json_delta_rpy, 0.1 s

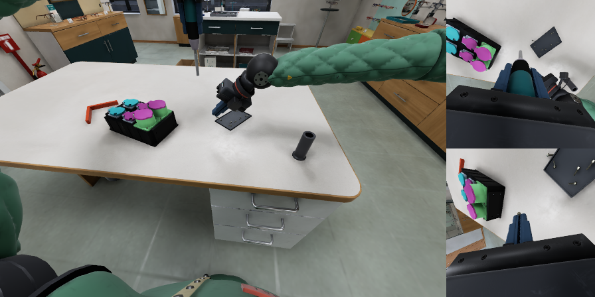R 641 93 116, 12 65 -75, 25 -75 -61, 2. L 748 176 340, 0 -1 -100, 1 -100 1, 36. Base. Camera 143 10 447, 69 8 -72, 12 -99 0

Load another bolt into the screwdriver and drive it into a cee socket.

{"right": {"position": {"x": 8.1, "y": 0.9, "z": 7.7}, "rotation": {"roll": 2.1, "pitch": -3.5, "yaw": 2.8}, "grip": 0.03}, "left": {"position": {"x": 7.6, "y": -6.5, "z": -0.5}, "grip": 0.27}}
